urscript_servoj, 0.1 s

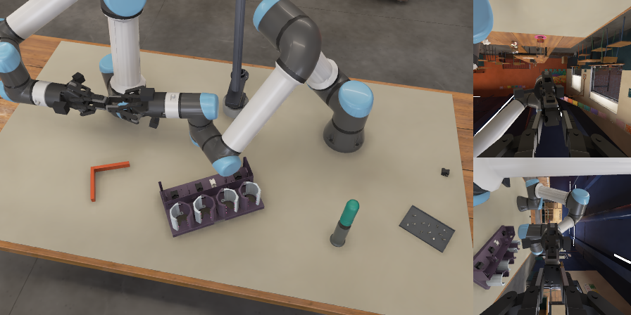R joints -55 -8 123 25 55 -90, 342 -341 1083, 0 100 1, 1 -1 100, 23. L joints 48 35 102 225 56 0, 339 -289 1083, 15 -99 -2, 99 15 -1, 30. Camera 1122 218 2011, -58 -11 -81, -19 98 0
servoj([-0.9515, -0.1439, 2.1466, 0.4319, 0.9527, -1.5650]) # right
rq_move(188) # right
servoj([0.8364, 0.6073, 1.7780, 3.9316, 0.9828, -0.0028]) # left
rq_move(167) # left

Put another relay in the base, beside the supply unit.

rq_move(216) # right
servoj([0.8379, 0.6096, 1.7749, 3.9320, 0.9853, -0.0023]) # left
